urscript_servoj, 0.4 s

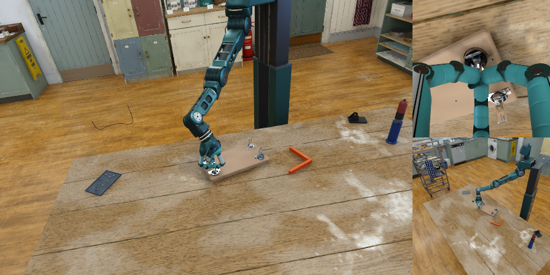R joints -40 59 21 39 -78 90, 469 414 59, -1 -3 -100, 54 -84 2, 2, tips 0 -10 136, 7 4 137, -8 5 137. Torso joints 647. Base. Camera 795 1308 870, -27 -78 -56, -91 40 -11
servoj([-0.7008, 1.0253, 0.3630, 0.6870, -1.3676, 1.5760])
rq_move(252)
set_thumb([0.000, -0.010, 0.136])
set_index([0.007, 0.004, 0.137])
set_middle([-0.008, 0.005, 0.137])
set_torso([0.647])
set_base([0.000, 0.000, 0.0000])

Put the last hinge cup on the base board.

servoj([-0.6999, 1.0546, 0.2759, 0.6987, -1.3227, 1.5366])
rq_move(255)
set_thumb([0.000, -0.005, 0.132])
set_index([0.006, 0.001, 0.135])
set_middle([-0.004, 0.000, 0.133])
set_base([0.000, 0.000, 0.0001])
